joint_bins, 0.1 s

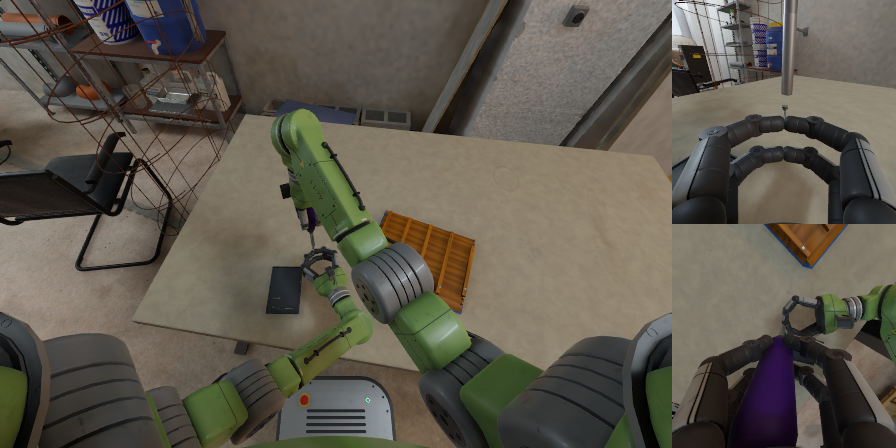R joints -31 16 64 30 120 149 -48, 511 67 995, -6 -2 -100, -95 -31 6, 10, tips 19 -19 145, 18 6 145, -18 7 145, -18 -20 146. L joints -51 -10 30 43 63 92 -2, 506 68 825, 88 47 -11, 47 -88 -1, 0, tips 19 6 130, 18 -7 130, -18 -6 130, -18 6 130. Torso joints 746. Base. Head 0 56. Camera 105 1 1580, 56 0 -83, 0 -100 0

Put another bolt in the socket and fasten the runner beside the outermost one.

128 128 128 128 128 128 128 0 128 128 128 128 128 128 128 128 128 128 128 128 128 127 129 129 128 128 126 0 128 128 128 128 128 128 128 128 128 128 128 128 128 128 128 128 128 128
